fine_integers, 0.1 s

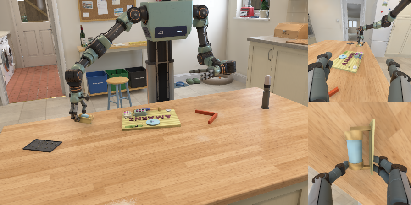R 381 -659 47, -2 2 -100, 77 -64 -2, 48, tips 0 -32 145, 12 33 146, -12 33 146. L 404 48 207, 0 -100 -9, -100 0 0, 126, tips 0 75 146, 12 -74 146, -12 -74 146. Base. Camera 1841 -713 617, -89 30 -34, 33 94 -4
38107,-65851,4653,-28212,-13323,164,4758,0,-3174,14492,1151,3300,14631,-1152,3290,14646,40406,4839,20723,12757,-12709,11706,12610,0,7509,14551,1151,-7363,14628,-1152,-7357,14644,0,0,0

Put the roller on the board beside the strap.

38107,-65841,4830,-28210,-13323,160,3257,0,-168,13391,1151,796,13932,-1152,785,13948,40562,4836,20681,12840,-12629,11660,12610,0,7424,14597,1152,-7311,14693,-1151,-7303,14693,1,-4,-1
